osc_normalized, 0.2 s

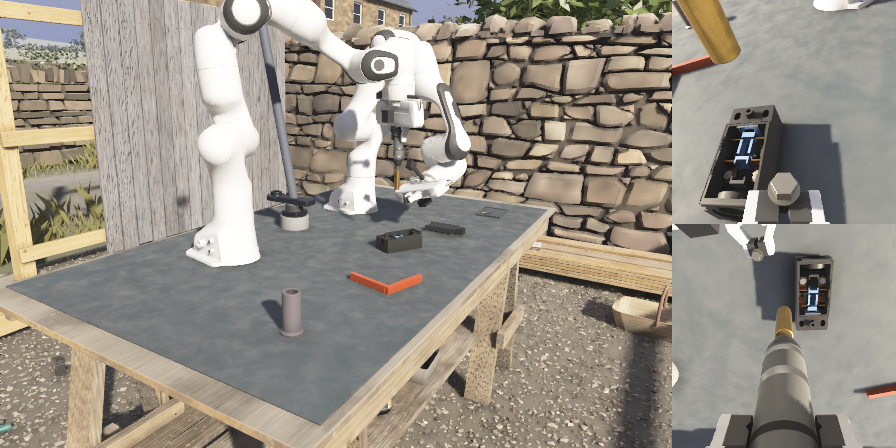R 368 43 338, 2 1 -100, 88 -47 1, 31. L 378 121 130, -26 -91 -33, -90 35 -25, 5. Camera 1056 -1378 490, -52 81 -27, 84 54 2

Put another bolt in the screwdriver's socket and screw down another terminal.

[-0.036, 0.082, 0.036, 0.000, 0.000, 0.000, 1.00, -0.062, -0.172, 0.024, -0.064, 0.271, 0.071, 1.00]
